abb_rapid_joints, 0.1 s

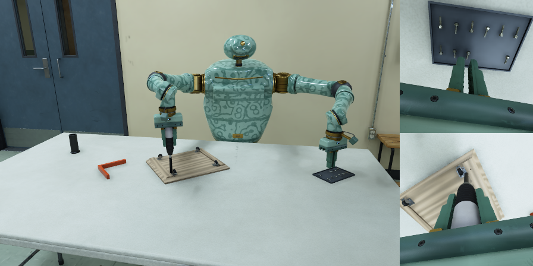R joints 118 34 -107 61 -109 106 -24, 653 -296 159, 0 0 -100, 27 -96 0, 31. L joints 104 57 -103 85 -116 91 28, 567 384 35, 0 0 -100, 47 -88 0, 9. Torso joints 203. Base. Camera 1825 -62 578, -95 -9 -30, -9 100 -2
T_ROB_R: MoveAbsJ [118.0,34.2,-106.8,61.3,-109.4,106.1,-23.6], vmax, fine, tool0;
T_ROB_R: g_MoveTo 31.0;
T_ROB_L: MoveAbsJ [104.0,56.9,-102.9,84.5,-116.0,91.4,28.2], vmax, fine, tool0;
T_ROB_L: g_MoveTo 8.6;
Set_torso [202.6];
Set_base [0.0,0.0,0.0];

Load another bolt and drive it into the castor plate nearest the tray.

T_ROB_R: MoveAbsJ [117.6,34.3,-106.8,61.4,-109.6,105.6,-23.3], vmax, fine, tool0;
T_ROB_R: g_MoveTo 0.0;
T_ROB_L: g_MoveTo 9.6;
